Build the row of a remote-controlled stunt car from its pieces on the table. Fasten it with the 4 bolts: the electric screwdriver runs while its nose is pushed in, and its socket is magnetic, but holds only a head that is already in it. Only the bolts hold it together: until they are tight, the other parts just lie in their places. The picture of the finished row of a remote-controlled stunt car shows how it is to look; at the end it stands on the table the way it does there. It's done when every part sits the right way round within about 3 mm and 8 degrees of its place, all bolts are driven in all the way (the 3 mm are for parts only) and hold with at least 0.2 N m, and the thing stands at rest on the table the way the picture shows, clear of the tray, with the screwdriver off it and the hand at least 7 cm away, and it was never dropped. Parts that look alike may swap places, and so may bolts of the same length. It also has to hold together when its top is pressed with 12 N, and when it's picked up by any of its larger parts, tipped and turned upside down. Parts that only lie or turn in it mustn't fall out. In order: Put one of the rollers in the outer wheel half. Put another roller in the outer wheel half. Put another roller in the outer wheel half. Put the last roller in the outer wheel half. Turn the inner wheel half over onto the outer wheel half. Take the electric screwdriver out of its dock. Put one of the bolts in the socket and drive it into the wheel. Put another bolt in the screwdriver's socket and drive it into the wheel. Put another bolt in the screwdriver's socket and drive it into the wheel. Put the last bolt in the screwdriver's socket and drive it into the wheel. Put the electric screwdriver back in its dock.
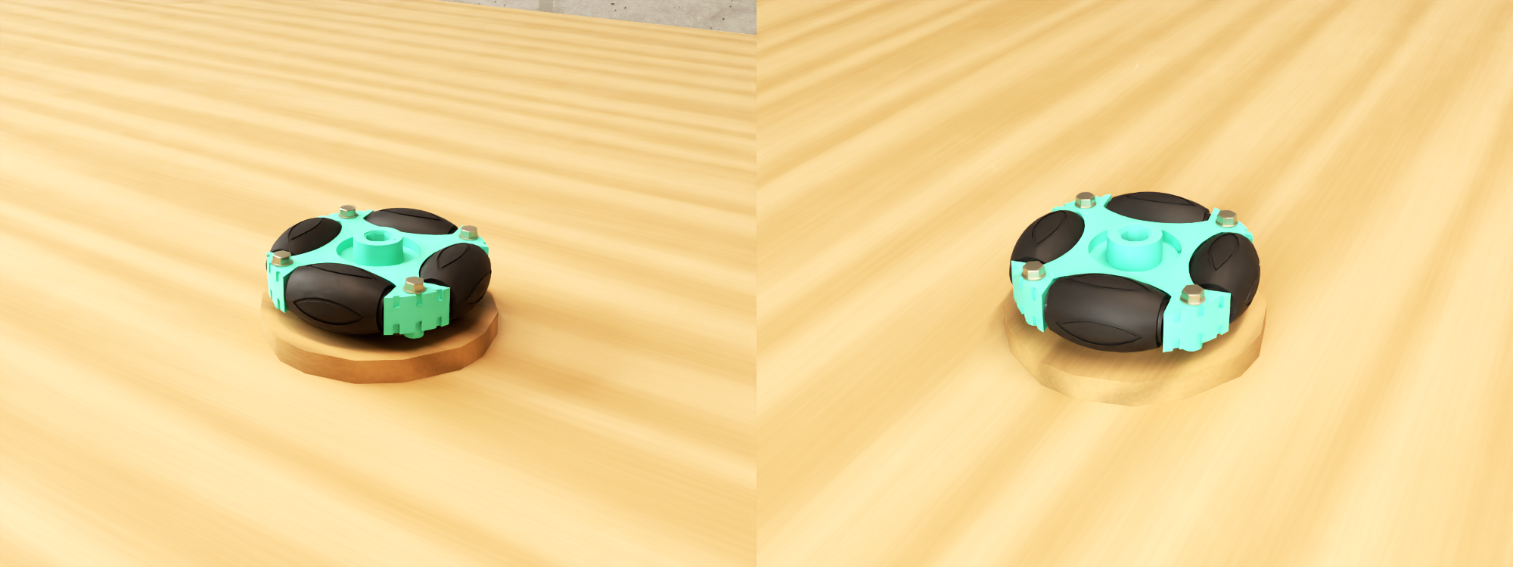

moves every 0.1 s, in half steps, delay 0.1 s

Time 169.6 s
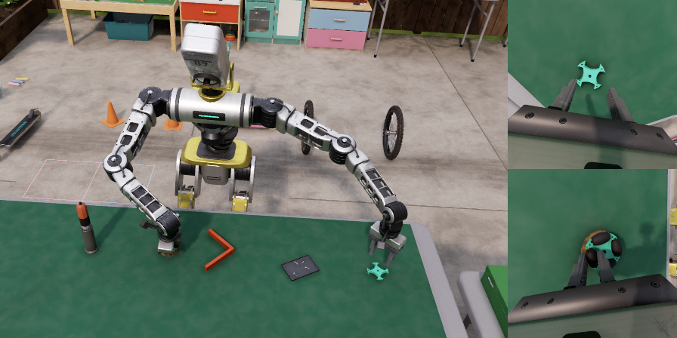C538 R439812530488593535507466594020e396747562 L624801516500600500429500570056e588730577

R500506500498500483500
R500506500499500481500
R500506500500502484500
R500506500499500490500
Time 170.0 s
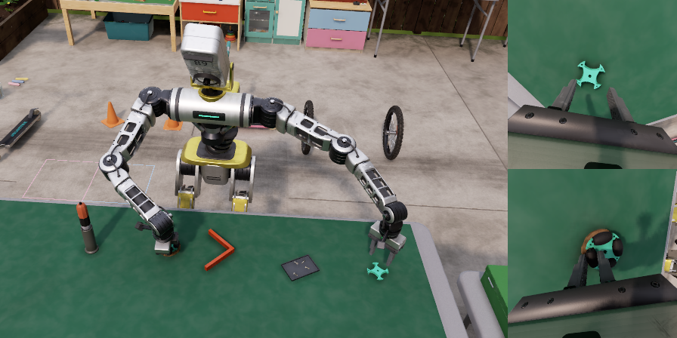C538 R439813530500594534503466594020e392749564 L624801516500600500429500570056e588730577

hold
hold
hold
R500504500500502500500
hold
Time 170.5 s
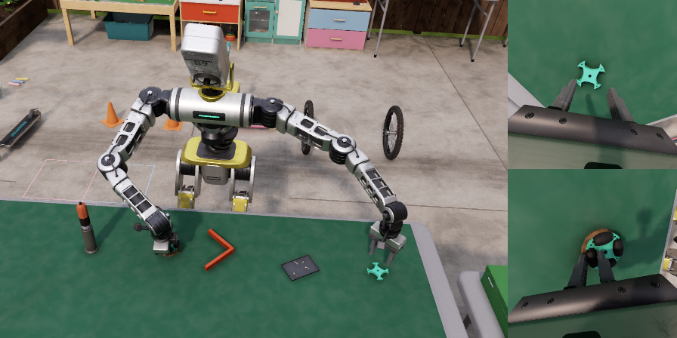C538 R439813530503594534501466594020e391749565 L624801516500600500429500570056e588730577

R500506500500500500500
R500508500
hold
hold
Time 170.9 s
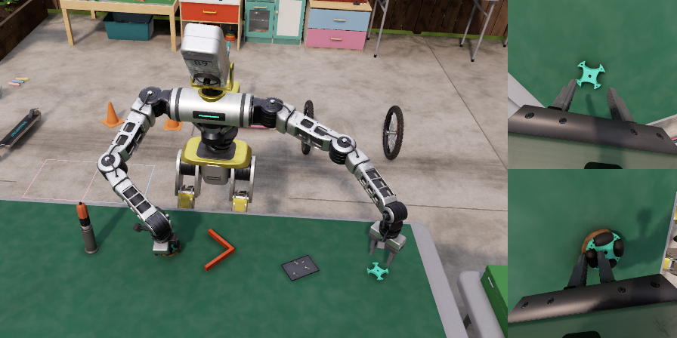C538 R439814530503594534502466594020e391749565 L624801516500600500429500570056e588730577

hold
hold
R502504501500500500515
R502504501500500500510
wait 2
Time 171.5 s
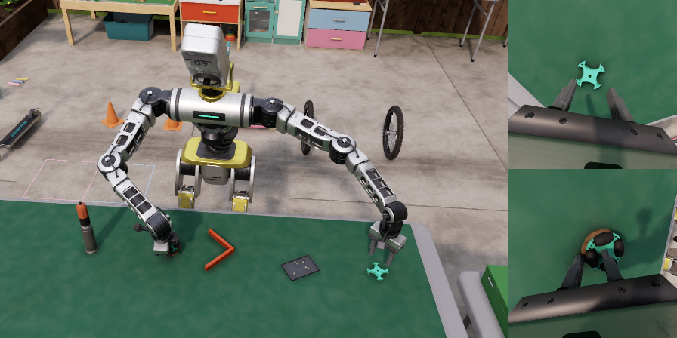C538 R439814530503594534502466594030e391750565 L624801516500600500429500570056e588730577

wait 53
R500498500
R500490500 L501500498
R499478502
R499464502499500497500 L502502497
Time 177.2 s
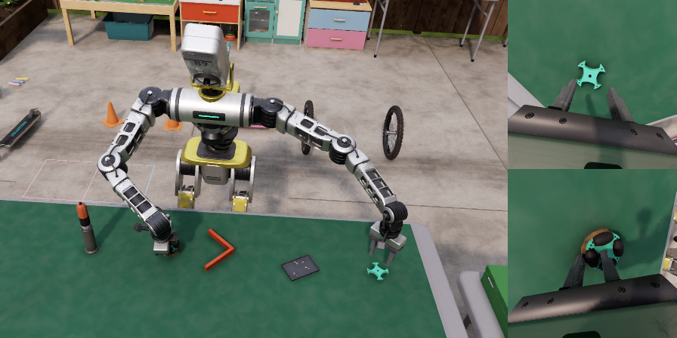C538 R439813530503594534502466594030e391749565 L624801516500600500429500570056e588730577

R501452503497502494506
R506440510496504484500 L502500497500498500500
R513434521492506470511
R520430530487510454500 L503500499
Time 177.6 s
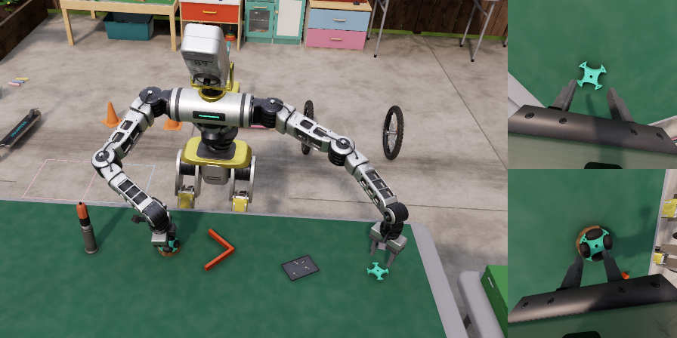C538 R439803531510594532501468595036e385746566 L625801516500600500428500570056e587731575

R525428540484514440514 L503500499
R528422548483516430500 L501500498
R526416554483516426513
R524414555484514424500
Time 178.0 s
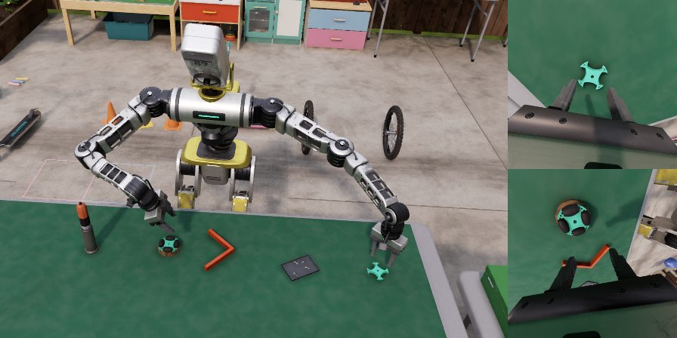C538 R445787539551585517500481598061e366748581 L625801515500600500428500569056e586731574

R522414554485514422514
R520412553485514422500
R518414549486512425512
R516426541488510433500
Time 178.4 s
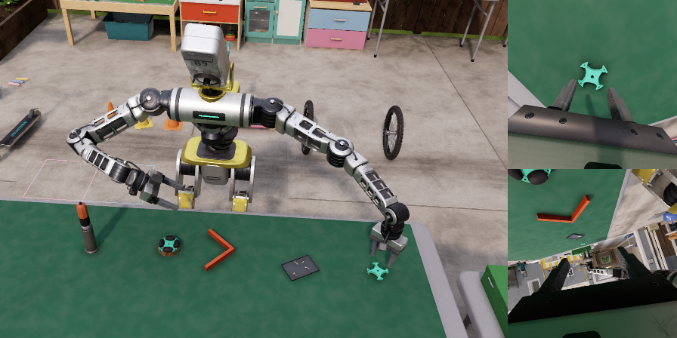C538 R449767552590544500503494600088e352751605 L625801515500600500428500569056e586731574

R512442532491510447500
R504460521494508462500
R499476513496504475500e503514527
R499490506
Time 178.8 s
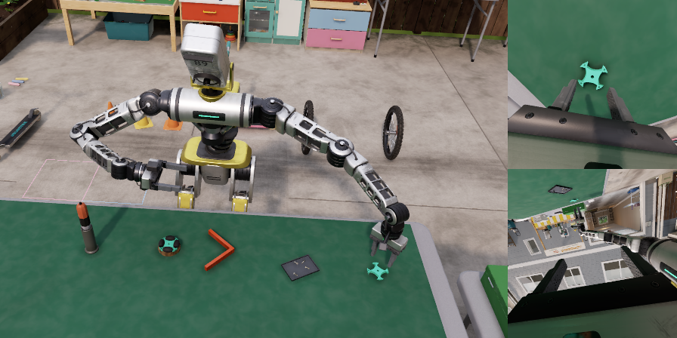C538 R452754559599505491509500600100e351755619 L625801515500600500428500569056e586731574

hold
hold
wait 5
L500502500
R500510500 L500510500
